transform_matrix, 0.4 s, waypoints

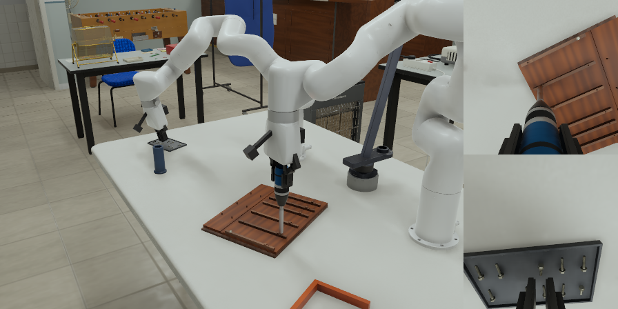R 438 -723 45, -24 -5 -97, 21 -98 0, 10. L 423 134 199, 1 0 -100, 0 -100 0, 37. Camera 1018 978 688, -44 -81 -39, -88 48 -3
right matrix: 0.949 0.206 -0.237 0.438 0.200 -0.978 -0.053 -0.723 -0.243 0.002 -0.970 0.045; gripper: 0.010
left matrix: 1.000 0.000 0.006 0.423 0.000 -1.000 0.000 0.134 0.006 0.000 -1.000 0.199; gripper: 0.037

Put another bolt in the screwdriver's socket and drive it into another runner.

right matrix: 0.949 0.207 -0.237 0.438 0.200 -0.978 -0.053 -0.723 -0.243 0.002 -0.970 0.045
left matrix: 1.000 0.000 0.003 0.420 0.000 -1.000 0.001 0.135 0.003 -0.001 -1.000 0.193; gripper: 0.027
